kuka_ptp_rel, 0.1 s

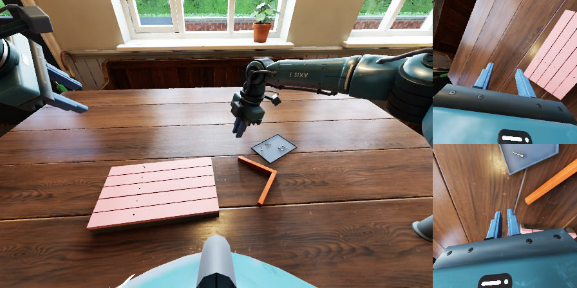R joints 102 18 -113 66 -63 68 -73, 577 -73 83, 3 20 -98, -91 -40 -11, 13. L joints 95 76 -63 124 -96 84 -22, 452 298 278, 63 -11 -76, -74 -38 -56, 48. Torso joints 271. Base. Head 0 42. Camera 113 0 446, 74 0 -67, 0 -100 0

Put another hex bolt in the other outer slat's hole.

R: PTP_REL {A1 1.10, A2 0.11, A3 -1.56, A4 -1.12, A5 -1.86, A6 2.74, A7 1.18}
